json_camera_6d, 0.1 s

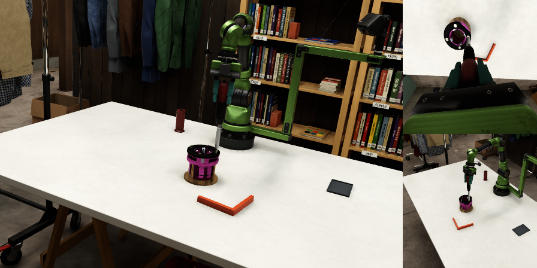R 68 -114 1402, -13 98 14, 98 15 -14, 35. Camera 633, 9 -94 -32
{"arm": {"position": [0.068, -0.114, 1.402], "rotation": [0.158, -0.118, 0.980, 0.979, 0.147, -0.140], "gripper": 0.035}}

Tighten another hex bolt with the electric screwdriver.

{"arm": {"position": [0.068, -0.109, 1.404], "rotation": [0.157, -0.118, 0.980, 0.979, 0.147, -0.139], "gripper": 0.000}}
